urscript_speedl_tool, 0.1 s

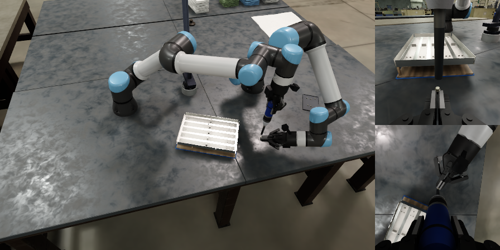R 383 792 824, -3 100 0, 25 1 -97, 38. L 403 1010 814, -92 30 25, 27 0 96, 2. Camera 1076, 0 74 67, 100 0 0

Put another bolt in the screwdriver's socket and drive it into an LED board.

speedl(in_tool([0.002, 0.001, 0.041, 0.00, 0.00, 0.00]), a=5) # right
rq_move(254) # right
speedl(in_tool([0.000, 0.000, 0.000, 0.00, 0.00, 0.00]), a=5) # left
rq_move(255) # left
